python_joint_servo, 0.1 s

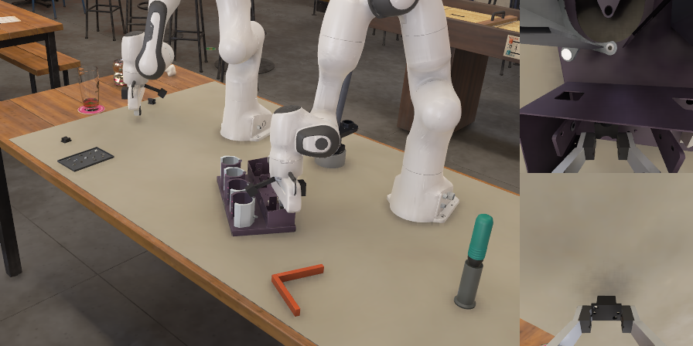R joints -62 15 3 156 -5 9 -12, 264 -692 43, 0 0 -100, 68 73 0, 30. L joints 51 17 -18 155 -17 9 16, 392 153 40, 8 11 -99, -56 -81 -14, 22. Camera 1479 1068 888, -65 -61 -46, -70 72 4
right.servo_j([-1.085, 0.263, 0.049, 2.731, -0.081, 0.150, -0.207])
right.gripper.move(0.030)
left.servo_j([0.893, 0.296, -0.321, 2.708, -0.294, 0.156, 0.271])
left.gripper.move(0.022)

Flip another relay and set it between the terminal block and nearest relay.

right.servo_j([-1.085, 0.264, 0.049, 2.730, -0.081, 0.149, -0.208])
right.gripper.move(0.024)
left.gripper.move(0.015)
